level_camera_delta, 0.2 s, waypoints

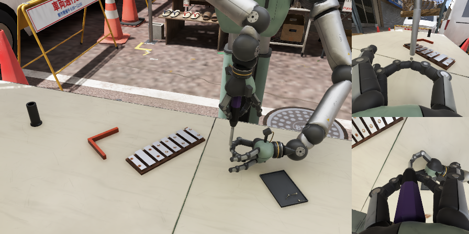R 197 583 894, -1 100 6, 93 -1 37, 21, tips 0 -22 144, 23 87 142, 0 17 145, -23 78 145. L 194 732 892, -100 0 -1, -1 0 100, 0, tips 0 8 129, 23 -77 145, 0 -5 131, -23 -78 145. Base. Camera 808, 0 56 83, 100 -1 0

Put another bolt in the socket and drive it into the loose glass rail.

R502501499499520502485t500524489i500502498m500467482 L500500501500500500500t500498498i500499500m500505497r500500500 B500500500
